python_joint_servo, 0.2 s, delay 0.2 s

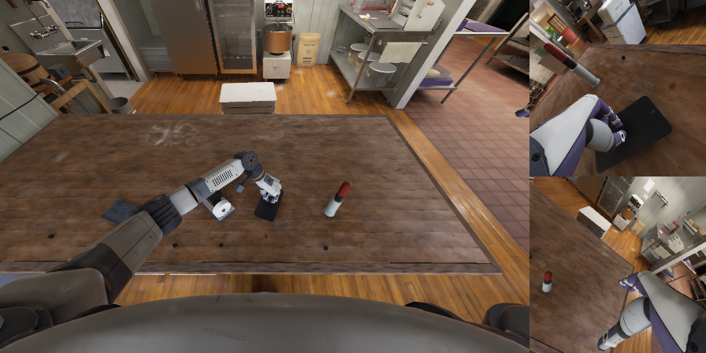R joints 53 115 -29 109 110 -72 6, 377 -510 508, 0 0 -100, 100 0 0, 96, tips 15 -12 123, 21 106 124, 4 106 125, -13 107 122, -28 104 102. L joints 47 12 -62 65 81 -72 -73, 511 -23 38, 1 1 -100, 35 94 1, 0, tips 16 -38 123, 16 -56 125, 6 -45 63, -11 -43 56, -22 -42 51. Torso joints 755. Base. Head 0 52. Camera 126 0 699, 61 0 -79, 0 -100 0
right.servo_j([0.931, 2.008, -0.510, 1.899, 1.920, -1.265, 0.102])
right.gripper.move(0.096)
right.move_thumb(0.015, -0.012, 0.123)
right.move_index(0.021, 0.106, 0.124)
right.move_middle(0.004, 0.106, 0.125)
right.move_ring(-0.013, 0.107, 0.122)
right.move_little(-0.028, 0.104, 0.102)
left.servo_j([0.829, 0.216, -1.086, 1.140, 1.422, -1.261, -1.278])
left.gripper.move(0.000)
left.move_thumb(0.016, -0.038, 0.123)
left.move_index(0.016, -0.056, 0.125)
left.move_middle(0.006, -0.045, 0.063)
left.move_ring(-0.011, -0.043, 0.056)
left.move_little(-0.022, -0.042, 0.051)
torso.move(0.755)
base.move(0.000, 0.000, 0.000)
head.move(-0.001, 0.909)

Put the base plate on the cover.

right.servo_j([0.933, 2.009, -0.513, 1.901, 1.921, -1.264, 0.101])
left.servo_j([0.834, 0.379, -1.006, 1.352, 1.392, -1.242, -0.998])
left.move_thumb(0.018, -0.051, 0.118)
left.move_index(0.019, -0.043, 0.120)
left.move_little(-0.021, -0.042, 0.051)
head.move(-0.002, 0.908)
